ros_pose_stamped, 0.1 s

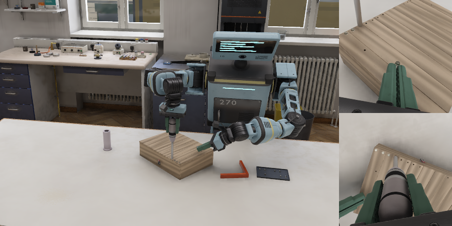R 615 -292 990, 0 0 -100, -9 -100 0, 33. L 544 -170 873, -8 -85 -53, -99 12 -4, 2. Base. Camera 2054 -68 1643, -92 -15 -37, -17 99 1
right_pose: {position: {x: 0.6146, y: -0.2921, z: 0.9896}, orientation: {x: -0.999, y: 0.044, z: -0.002, w: 0.000}}
right_gripper: {position: 0.0328}
left_pose: {position: {x: 0.5438, y: -0.1705, z: 0.8734}, orientation: {x: 0.573, y: -0.660, z: 0.336, w: 0.351}}
left_gripper: {position: 0.0018}
base: {forward: 0.0000, left: 0.0000, turn_left: 0.000}

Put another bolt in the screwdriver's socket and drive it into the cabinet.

right_pose: {position: {x: 0.6147, y: -0.2922, z: 0.9851}, orientation: {x: -0.999, y: 0.045, z: 0.001, w: 0.001}}
right_gripper: {position: 0.0000}
left_pose: {position: {x: 0.5454, y: -0.1735, z: 0.8632}, orientation: {x: 0.589, y: -0.640, z: 0.333, w: 0.364}}
left_gripper: {position: 0.0000}
